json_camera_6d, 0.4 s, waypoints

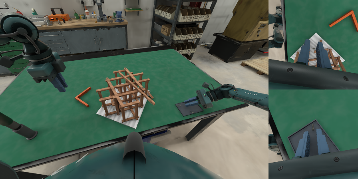R 337 89 633, -76 38 52, 13 -70 70, 17. L -290 -10 400, 0 70 71, -17 -70 69, 16. Base. Head 0 45. Camera 548, 0 -71 -71
{"right": {"position": [0.337, 0.089, 0.633], "rotation": [-0.633, -0.606, -0.482, 0.134, -0.699, 0.702], "gripper": 0.017}, "left": {"position": [-0.290, -0.010, 0.400], "rotation": [-0.985, 0.123, -0.119, -0.171, -0.701, 0.693], "gripper": 0.016}, "base": [0.000, 0.000, 0.000], "head": [0.000, 0.784]}

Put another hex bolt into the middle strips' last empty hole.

{"right": {"position": [0.312, 0.096, 0.643], "rotation": [-0.624, -0.637, -0.453, 0.201, -0.690, 0.695], "gripper": 0.014}, "left": {"position": [-0.290, -0.010, 0.400], "rotation": [-0.985, 0.122, -0.119, -0.171, -0.701, 0.693], "gripper": 0.016}, "base": [0.000, 0.000, 0.000], "head": [0.001, 0.784]}
